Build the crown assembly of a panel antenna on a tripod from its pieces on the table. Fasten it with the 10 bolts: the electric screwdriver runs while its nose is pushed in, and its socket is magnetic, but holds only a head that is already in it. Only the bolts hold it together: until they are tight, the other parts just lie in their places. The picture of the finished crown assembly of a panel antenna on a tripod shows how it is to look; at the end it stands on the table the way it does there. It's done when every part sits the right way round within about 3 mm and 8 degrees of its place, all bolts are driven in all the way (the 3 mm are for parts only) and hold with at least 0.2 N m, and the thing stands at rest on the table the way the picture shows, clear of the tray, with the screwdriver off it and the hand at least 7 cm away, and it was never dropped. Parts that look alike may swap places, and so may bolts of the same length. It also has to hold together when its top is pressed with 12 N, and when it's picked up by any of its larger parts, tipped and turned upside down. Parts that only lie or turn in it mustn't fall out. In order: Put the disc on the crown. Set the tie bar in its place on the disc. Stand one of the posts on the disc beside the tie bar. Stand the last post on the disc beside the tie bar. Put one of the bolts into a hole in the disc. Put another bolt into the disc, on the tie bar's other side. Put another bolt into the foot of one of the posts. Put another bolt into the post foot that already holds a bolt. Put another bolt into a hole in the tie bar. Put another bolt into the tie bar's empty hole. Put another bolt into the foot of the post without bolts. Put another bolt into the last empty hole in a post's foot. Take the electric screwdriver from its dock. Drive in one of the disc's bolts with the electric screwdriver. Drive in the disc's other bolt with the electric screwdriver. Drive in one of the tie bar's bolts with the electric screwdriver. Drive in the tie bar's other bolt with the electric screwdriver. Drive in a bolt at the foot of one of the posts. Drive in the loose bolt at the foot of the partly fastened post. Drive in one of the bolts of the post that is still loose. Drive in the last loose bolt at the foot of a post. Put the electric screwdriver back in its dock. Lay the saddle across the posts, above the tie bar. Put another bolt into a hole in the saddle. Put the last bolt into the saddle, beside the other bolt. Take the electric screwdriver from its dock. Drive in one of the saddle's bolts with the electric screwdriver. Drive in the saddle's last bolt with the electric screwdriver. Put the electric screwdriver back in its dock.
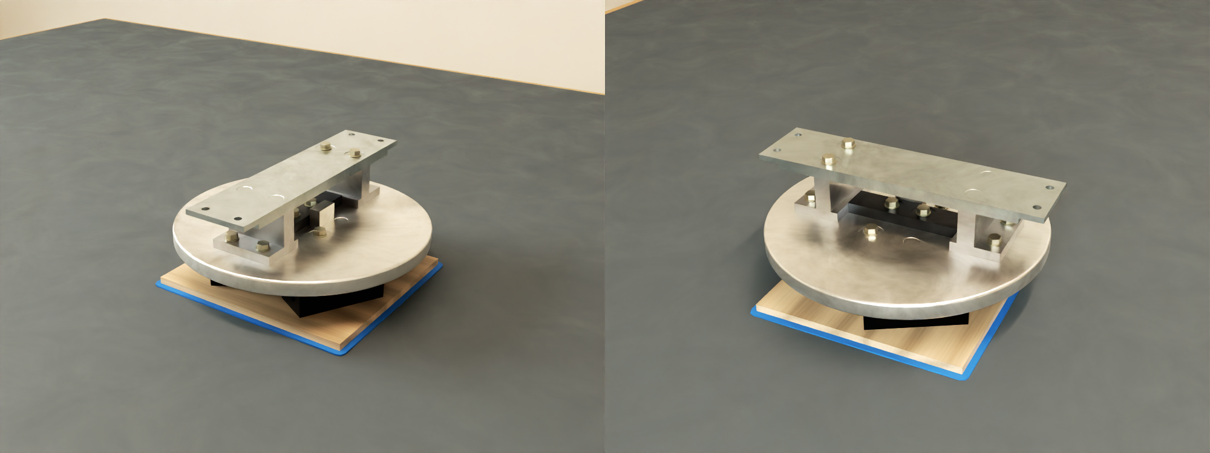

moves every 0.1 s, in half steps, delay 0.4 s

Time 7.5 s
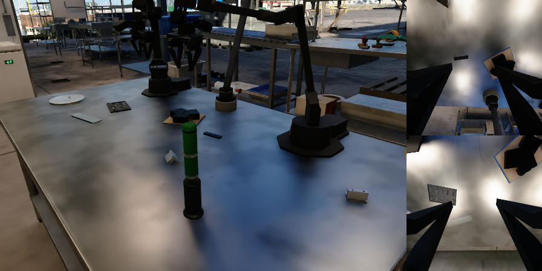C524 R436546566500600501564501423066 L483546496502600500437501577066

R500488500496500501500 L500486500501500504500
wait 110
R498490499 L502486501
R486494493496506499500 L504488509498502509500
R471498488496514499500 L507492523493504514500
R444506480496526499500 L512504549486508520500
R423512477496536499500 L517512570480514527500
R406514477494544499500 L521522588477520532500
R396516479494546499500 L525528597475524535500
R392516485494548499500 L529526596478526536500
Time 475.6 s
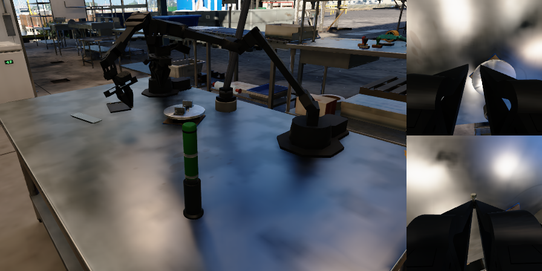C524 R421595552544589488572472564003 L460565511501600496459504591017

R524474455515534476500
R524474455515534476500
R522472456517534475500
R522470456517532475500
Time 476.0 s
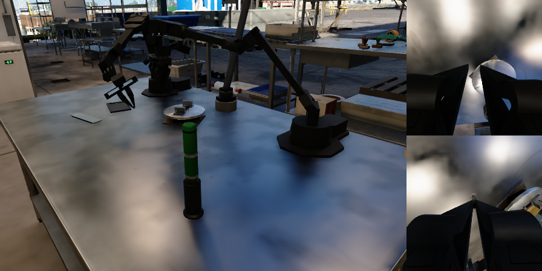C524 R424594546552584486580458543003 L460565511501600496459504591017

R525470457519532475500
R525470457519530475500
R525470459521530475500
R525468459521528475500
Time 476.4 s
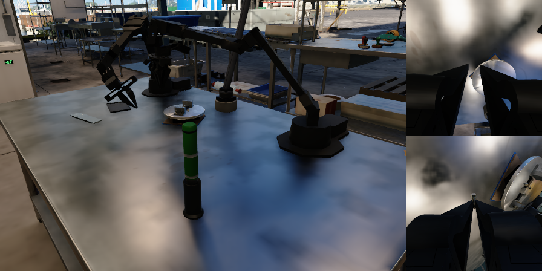C524 R428592540560579484580443520003 L460565511501600496459504591017

R523468460521528475500
R524468461520526473500
R524466461522526472500
R524466461522526472500
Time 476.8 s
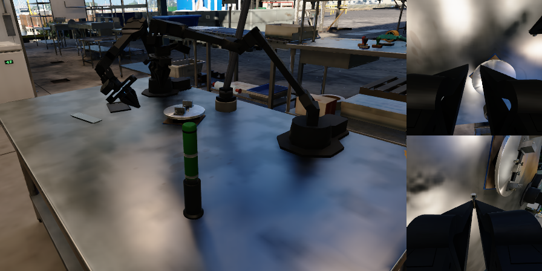C524 R431589535567572483573431496003 L460565511501600496459504591017

R524464463525524474500
R526464463525522474500
R525464465524520472500
R525464465526520471500
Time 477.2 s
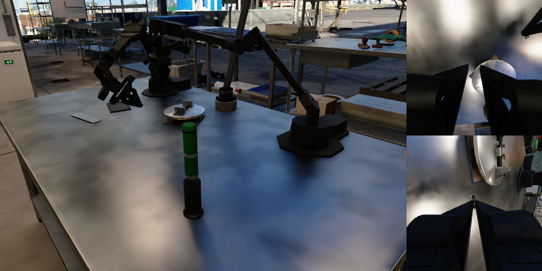C524 R435587529574564481559424474003 L460565511501600496459504591017

R523464468526520471500
R521462468527518473500
R522462470527516473500
R522460472528516471500
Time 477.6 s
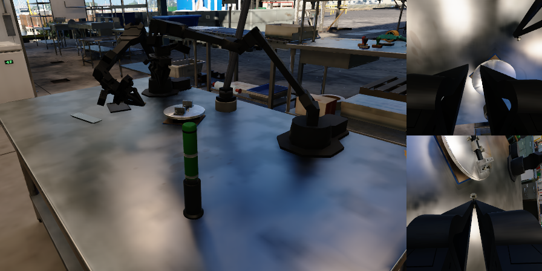C524 R438584524580556480542423452003 L460565511501600496459504591017

R523460474530514470500
R523458474530514470500
R521458476530512472500
R522458478528510473500
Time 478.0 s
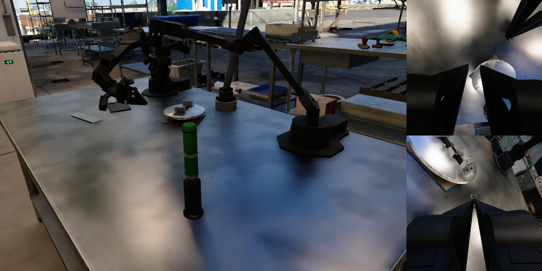C524 R441581520586547480524429434003 L460565511501600496459504591017

R520458479530508472500
R520458481530506470500
R518458481530506472500
R519458483530504472500
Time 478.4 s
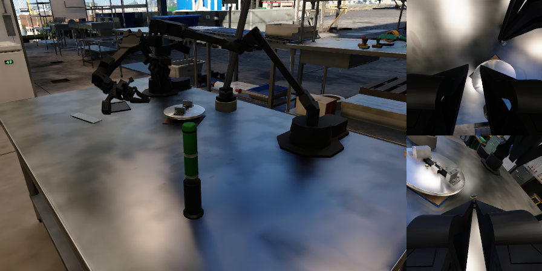C524 R444577517591537481506442419003 L460565511501600496459504591017

R519458485532502472500
R522458487532500472500
R532462486531500474500
R544462487525500478500
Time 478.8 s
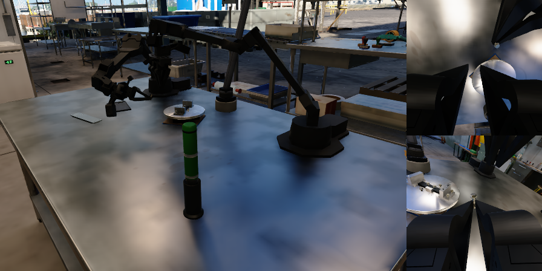C524 R447574514595526483494461408003 L460565511501600496459504591017

R551462490515500484500
R552462492
R537468493
hold
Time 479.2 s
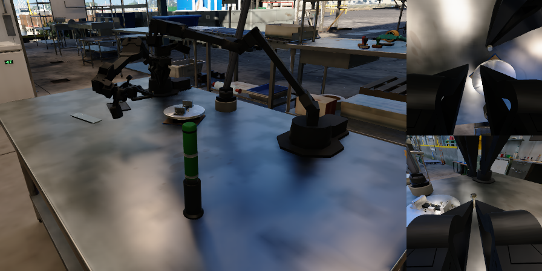C524 R450570512598515485488484402003 L460565511501600496459504591017

hold
hold
hold
hold
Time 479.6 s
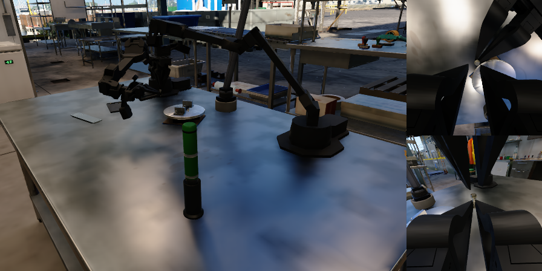C524 R458569511599510487487493401003 L460565511501600496459504591017

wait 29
L500480502501502506500
L500478502502502508500
L503480503502502510500
L503482505
L503474505
hold
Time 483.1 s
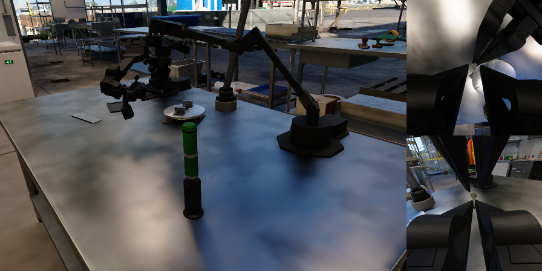C524 R458569511599510487487493401003 L460565511501600496459504591017

L502466501504500509500
hold
hold
hold
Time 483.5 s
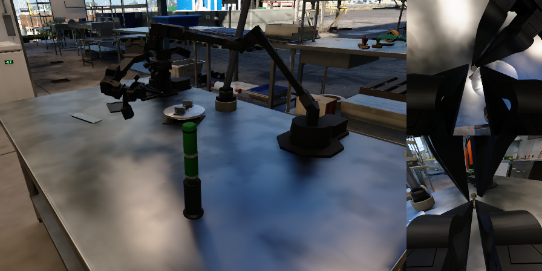C524 R458569511599510487487493401003 L460568511501600496460504592017

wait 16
L502460500502500510483
hold
hold
hold
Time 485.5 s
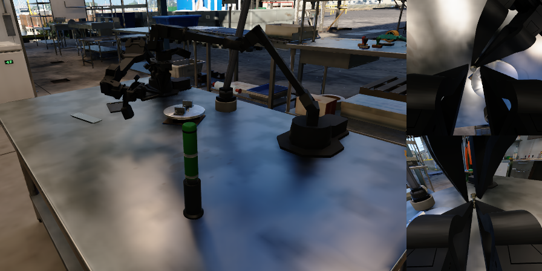C524 R458569511599510487487493401003 L461569512501600497460503592017

hold
hold
hold
hold
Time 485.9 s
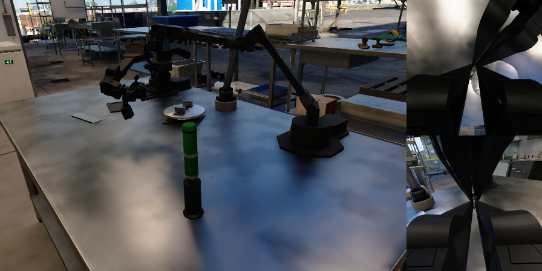C524 R458569511599510486487493401003 L461569511500600496460504592008

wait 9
R500470500494502499515
R500470500494502499513
hold
hold
R496466499 L500460502
R482470502494500499500 L499460502501500506500
R464472504493500504500 L500462510501496504500
R443468509491498512500 L503470532501486506500
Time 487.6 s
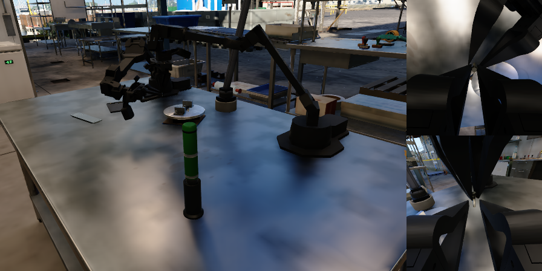C524 R458569511599510486487494401016 L461569511500600496460504592008

R428466515489498523500 L508490558501472506500
R429476521489498533500 L515504583501464506500
R438482525491500539500 L521514596501462506500
R447476527488498546500 L524520599501460506500
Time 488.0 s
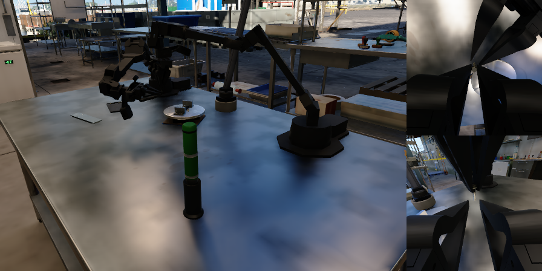C524 R456569511599510487487493401016 L461566512500600496459503591008

R451470528489496548500 L527522596503458505500
R449474528491498549500 L530524594503458505500
R443474530491498549500 L534524593503458505500
R435472530492498551500 L536524592503458505500
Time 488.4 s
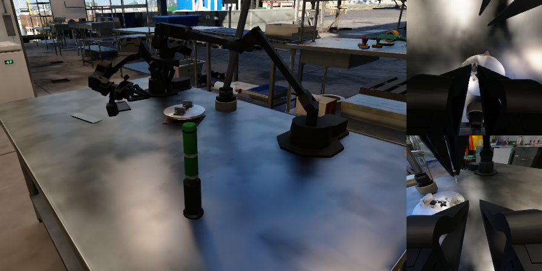C524 R445572514596527487489491401016 L463568524500600496440503580008

R431470531492500551500 L540526591503458505500
R425470532494500551500 L544526590503458505500
R423466533494500551500 L545526584503460503500
R420464533494500551500 L540532573500466502500
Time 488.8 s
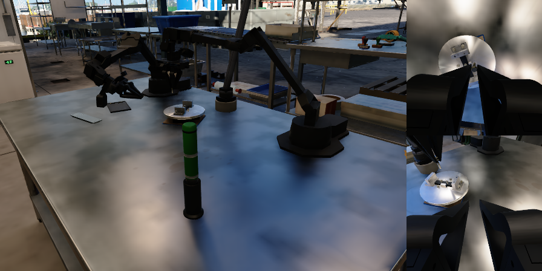C524 R437574519586550489495488401016 L468573539498600497421501561008

R416460534496500550500 L531538554500474500500
R414456537496502550500 L518542533500484500500
R411452540496502550500 L507540513500492500500
R409448542496502550500 L501536504
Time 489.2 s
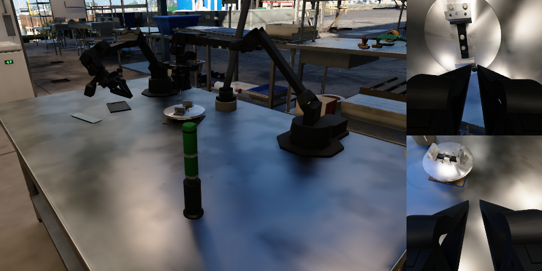C524 R426575524569572491499488401016 L475579553498600498408499540008

R405444543497502550500 L498528500
R404440545497504550500 L498516500
R405436549499504549500
R409430550499504549500
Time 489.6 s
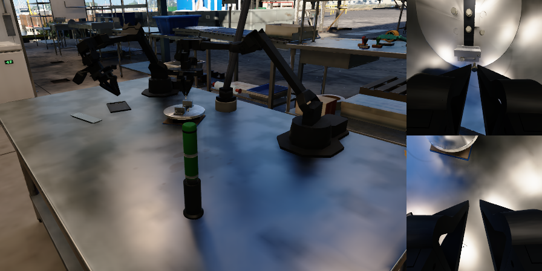C524 R412574530548587492502490401016 L479586558499600496405500531008

R415430547498504546500
R431436539497502538500
R450444530497502530500
R470452520
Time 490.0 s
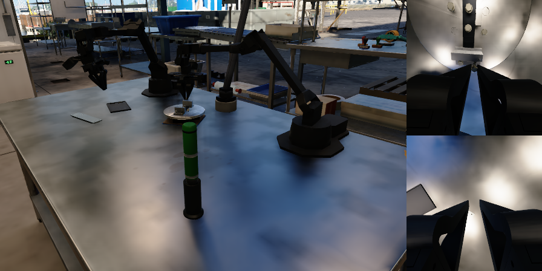C524 R397570537524597494503493400016 L479590558499600496405500531008

hold
hold
R497464505
hold
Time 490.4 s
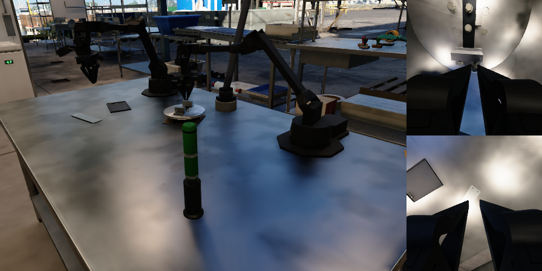C524 R387565542506600497503496400016 L479590558499600496405500531008

hold
hold
hold
hold
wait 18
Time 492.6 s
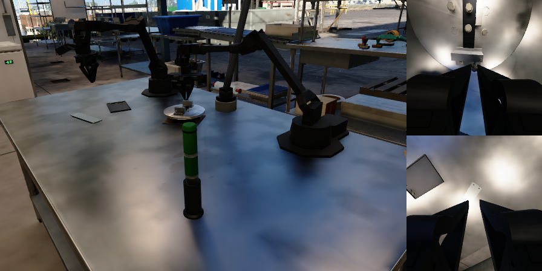C524 R386565543504600497503497400016 L479590558499600496405501531008

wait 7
L494488501
L492484502503500503500
L490484500
L490486500
L492490500
L492492502
L494496501500500502500
L496498501
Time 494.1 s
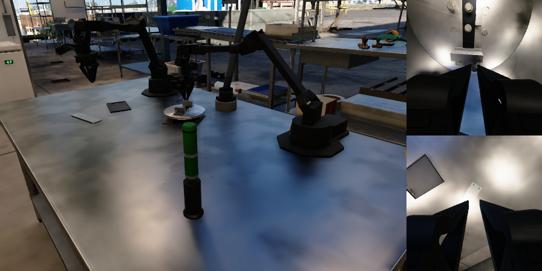C524 R386565543504600497503497400016 L479591558499600496405501531008

L496496501
L496496501
L496498501
hold
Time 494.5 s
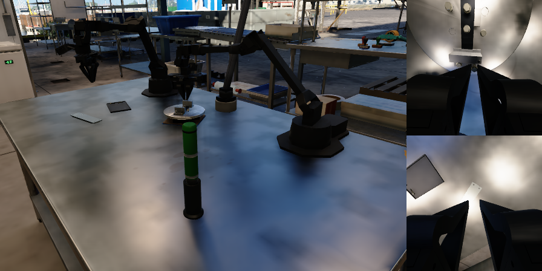C524 R386565543504600497503497400016 L478591558499600496405501531008

hold
hold
hold
hold
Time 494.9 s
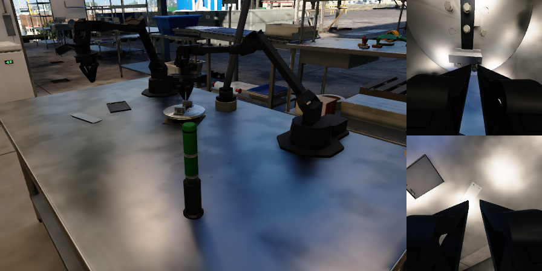C524 R386565543504600497503497400016 L478592558499600496405501531008

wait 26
L498498500500500500500
L501498504
L503498505
L506498507
L506498509501502498500
L509498512
L511498514
L512498516
L512490516
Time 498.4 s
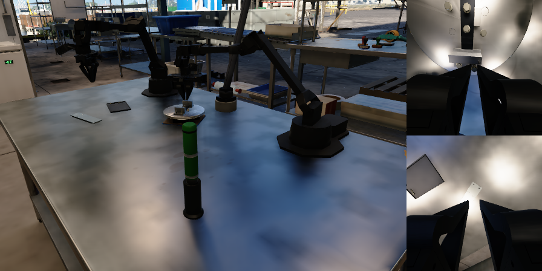C524 R386564543504600497503497400016 L478592558499600496405501531008

L514490517502504500500
hold
L515490519
hold
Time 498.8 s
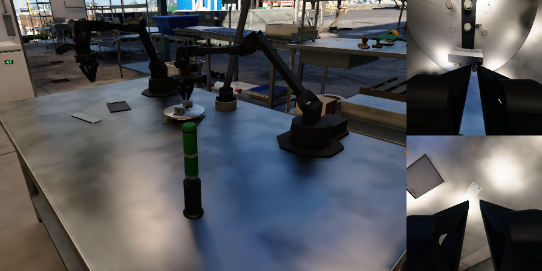C524 R386564543504600497503497400016 L479593558501600496405502531008

hold
hold
hold
hold
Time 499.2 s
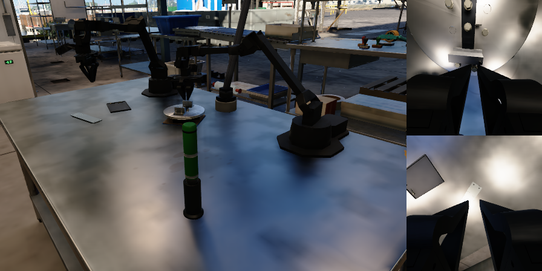C524 R386564543504600497503497400016 L479593558501600496405502531008

hold
hold
hold
hold
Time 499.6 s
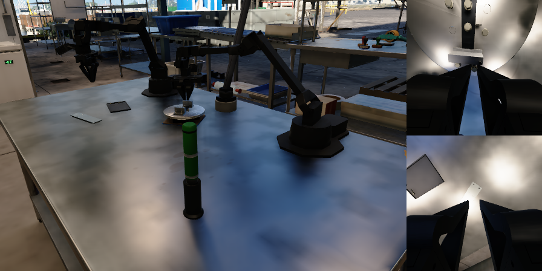C524 R386564543504600497503497400016 L479593558501600496405502531008

hold
hold
hold
hold
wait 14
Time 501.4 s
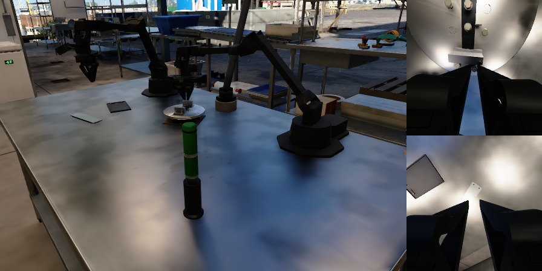C524 R386564543504600497503497400016 L479593558501600496405502531008

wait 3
L512488518
L502486510502502501500
L495486503503500503500
L492490502
L492496502
L494500501500500502500
L496502501
hold
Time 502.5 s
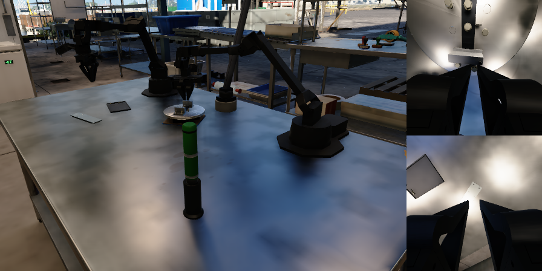C524 R386564543504600497503497400016 L479593558501600496405502531008

L496492501
hold
hold
hold
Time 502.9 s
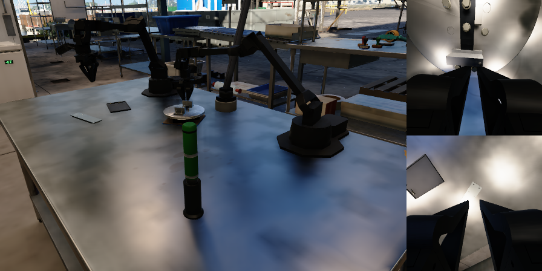C524 R386564543504600497503497400016 L479594558501600495405502531008

hold
hold
hold
hold
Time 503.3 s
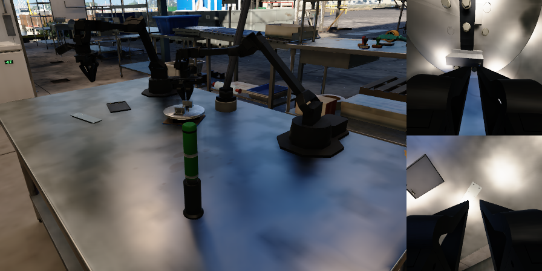C524 R386564543504600497503497400016 L479594558501600495405503531008

hold
hold
hold
hold
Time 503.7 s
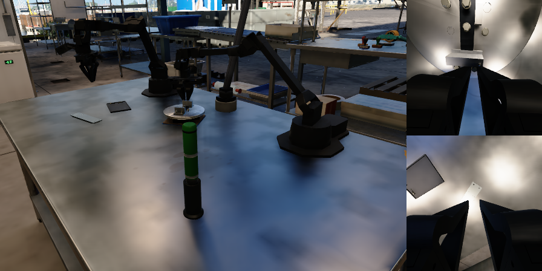C524 R386564543504600497503497400016 L479594558501600495405503531008

hold
hold
hold
hold
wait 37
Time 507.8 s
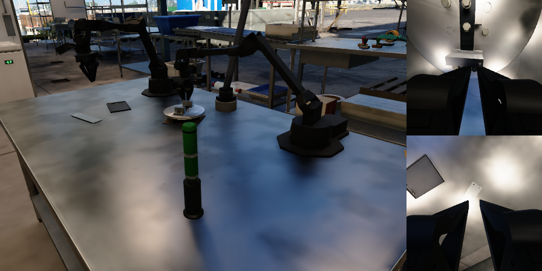C524 R386564543504600497503497400016 L479594558501600495405503531008

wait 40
L496488501502500501515
L496488501502500501505
hold
hold
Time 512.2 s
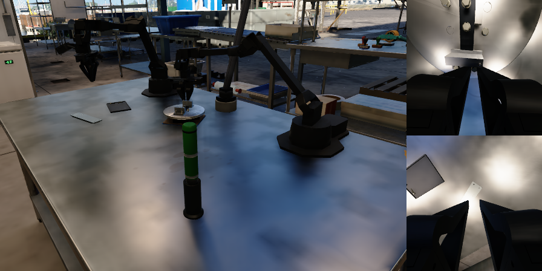C524 R386564543504600497503497400016 L479595558501600495405503531008

R499472502493500504504 L496486501
R510484500496498499500 L494462501503500505500
R524502496498496492514 L494430501506500507518
R551516490499492480500 L493400504509500510500
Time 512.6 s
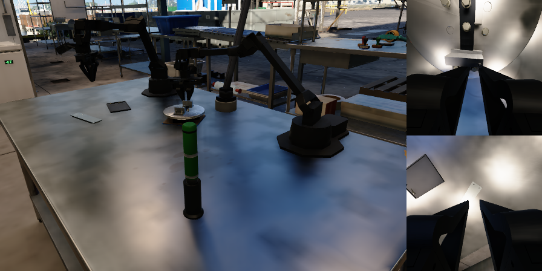C524 R386564543504600497503497400016 L479595558501600495405503531013

R578528483501490469512 L491376504511500514540
R600536480501486461500 L489356498515500519533
R612536480502486454512 L485346489518502524500
R617532482501486452500 L473352463520508524500
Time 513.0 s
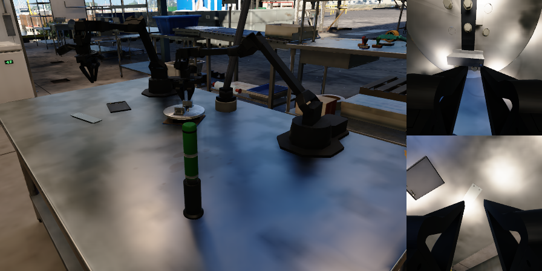C524 R387565543506600497504497400030 L479593558502600495405504531023

R618528484503488450512 L457368432518514523500
R619520488503488450500 L443396400513516520500
R617514491503490450504 L437420381510516516500
R616508493503490450500 L441436374508518515500
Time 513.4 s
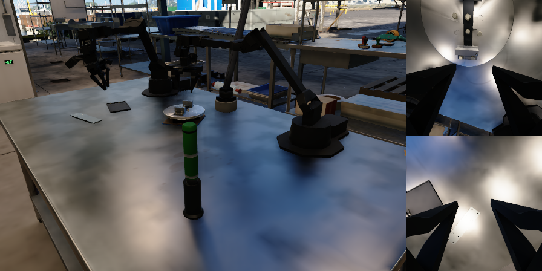C524 R402572540528596499509497401051 L478579557496600499405497532059

R612504494503492450500 L448442375508520515500
R608498497502492448500 L456444375506520515500
R606494495504494448500 L464444373504520516500
R602488496504496448500 L471444371504520516500
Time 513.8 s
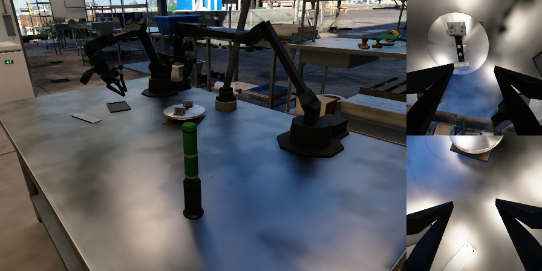C524 R420576538553585504514496401064 L469568543490599505410489542060

R598484495504498450500 L475446370502520518500
R585482496503498454500 L481448367502520518500
R569482498503498462500 L485448368500520518500
R545484498502500473500 L491448366498520519500
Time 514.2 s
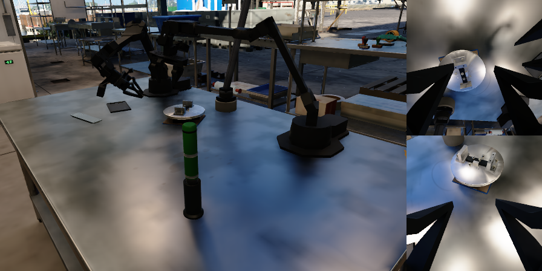C524 R437578538574567508516494402064 L462565522487599507417485553060

R524486498 L497448367498520519500
L503448366496520519500
L509450366496518519500
L516450367494518520500
